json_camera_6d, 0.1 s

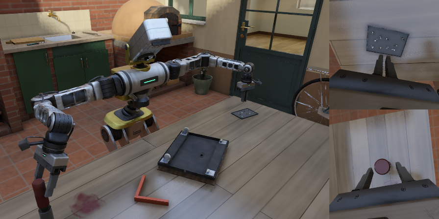R -376 241 807, -29 95 8, -76 -28 58, 64. L 508 -63 1674, -1 90 43, -88 20 -43, 8. Base. Camera 748, 1 -90 -43
{"right": {"position": [-0.376, 0.241, 0.807], "rotation": [-0.578, -0.108, -0.809, -0.763, -0.280, 0.582], "gripper": 0.064}, "left": {"position": [0.508, -0.063, 1.674], "rotation": [0.475, 0.379, -0.795, -0.880, 0.195, -0.433], "gripper": 0.008}, "base": [0.000, 0.000, 0.000]}

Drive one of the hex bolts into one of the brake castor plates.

{"right": {"position": [-0.381, 0.259, 0.810], "rotation": [-0.578, -0.108, -0.809, -0.763, -0.278, 0.583], "gripper": 0.064}, "left": {"position": [0.508, -0.063, 1.674], "rotation": [0.474, 0.379, -0.794, -0.880, 0.195, -0.432], "gripper": 0.009}, "base": [0.000, 0.000, 0.000]}
